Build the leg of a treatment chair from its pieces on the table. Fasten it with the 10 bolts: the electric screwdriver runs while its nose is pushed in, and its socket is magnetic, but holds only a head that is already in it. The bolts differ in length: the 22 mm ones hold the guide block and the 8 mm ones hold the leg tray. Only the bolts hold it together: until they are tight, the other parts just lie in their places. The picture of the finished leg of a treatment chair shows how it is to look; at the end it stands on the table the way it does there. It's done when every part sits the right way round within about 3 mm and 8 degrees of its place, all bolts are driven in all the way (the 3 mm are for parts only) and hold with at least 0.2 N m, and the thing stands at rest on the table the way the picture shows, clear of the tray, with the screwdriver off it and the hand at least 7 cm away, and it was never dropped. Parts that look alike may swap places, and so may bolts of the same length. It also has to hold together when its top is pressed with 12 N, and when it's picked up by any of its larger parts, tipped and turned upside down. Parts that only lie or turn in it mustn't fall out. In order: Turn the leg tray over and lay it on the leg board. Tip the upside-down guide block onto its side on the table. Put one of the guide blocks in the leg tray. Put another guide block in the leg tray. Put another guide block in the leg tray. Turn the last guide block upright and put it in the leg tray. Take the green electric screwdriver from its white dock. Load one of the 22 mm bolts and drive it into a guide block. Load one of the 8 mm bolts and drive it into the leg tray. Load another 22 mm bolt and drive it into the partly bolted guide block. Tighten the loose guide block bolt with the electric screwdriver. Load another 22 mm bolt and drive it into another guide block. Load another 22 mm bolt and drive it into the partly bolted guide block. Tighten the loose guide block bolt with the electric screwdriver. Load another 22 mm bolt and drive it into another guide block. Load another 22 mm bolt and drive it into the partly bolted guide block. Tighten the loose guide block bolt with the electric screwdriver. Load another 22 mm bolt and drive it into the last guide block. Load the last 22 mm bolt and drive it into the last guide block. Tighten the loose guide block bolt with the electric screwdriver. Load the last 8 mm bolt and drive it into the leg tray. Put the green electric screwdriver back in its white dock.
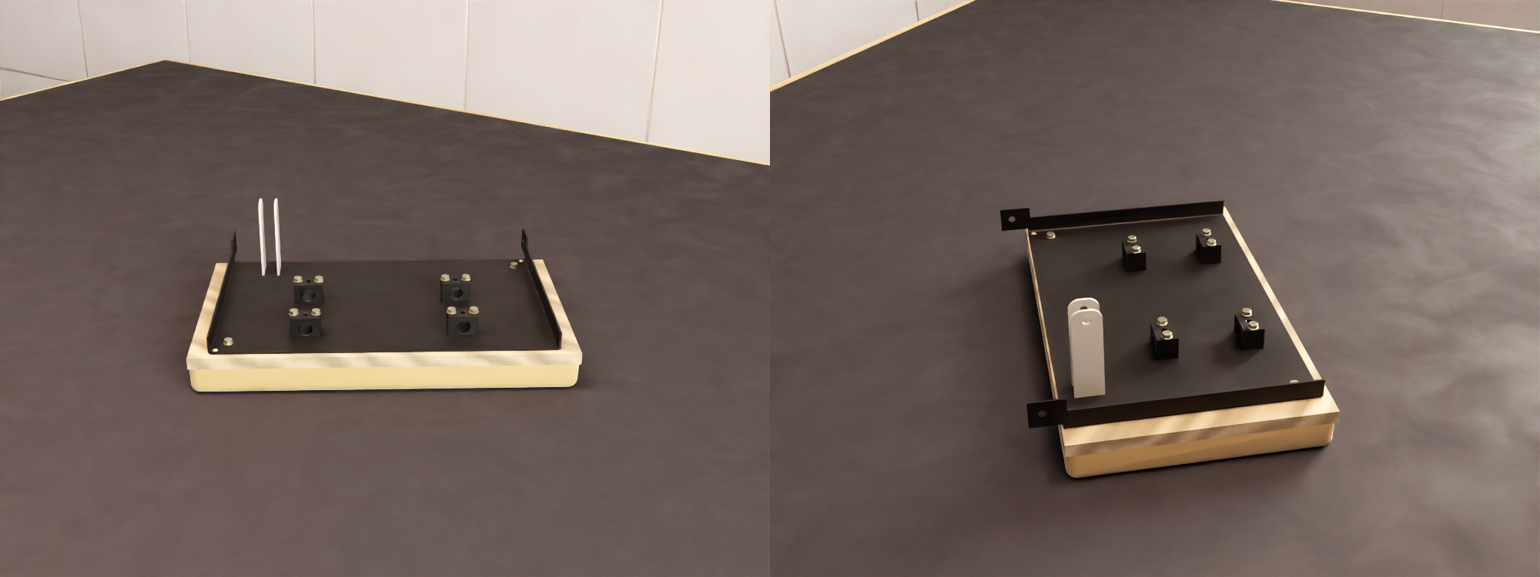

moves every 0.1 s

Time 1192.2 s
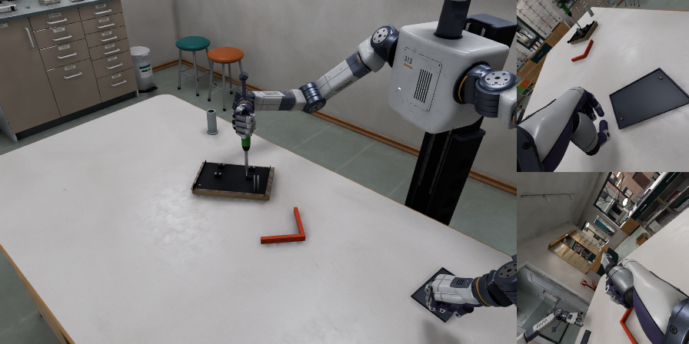C536 R498648511567494426426496433000t554600578i522535562m505529563r489530568l472541575e549672608 L606704390500600500574500432001t517465606i518442608m507456574r490459566l479460560e680619411

R501500502
R500500502
R498499501
hold
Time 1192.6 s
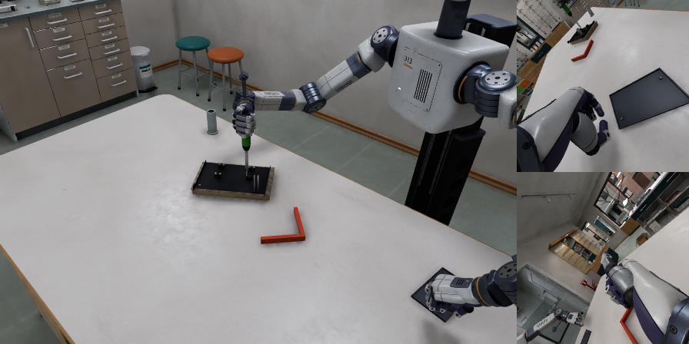C536 R498648512567494426426496433000t554600578i522534562m505529563r489530568l472541575e549673608 L606704390500600500574500432001t517465606i518442608m507456574r490459566l479460560e680619411

R499500498
R500499498
R501499498
hold
